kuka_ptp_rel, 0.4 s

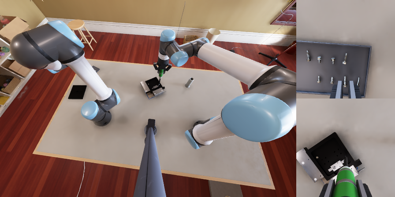R joints 32 5 102 108 91 33, 425 -33 235, 2 0 -100, 0 -100 0, 31. L joints -49 18 117 134 90 -158, 496 717 55, 1 0 -100, -94 33 0, 8. Camera -100 7 842, 42 5 -91, 12 -99 0

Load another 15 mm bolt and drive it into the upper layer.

R: PTP_REL {A1 0.00, A2 0.21, A3 0.57, A4 0.78, A5 0.00, A6 0.00}
R: GRIP(0.3)
L: GRIP(9.0)
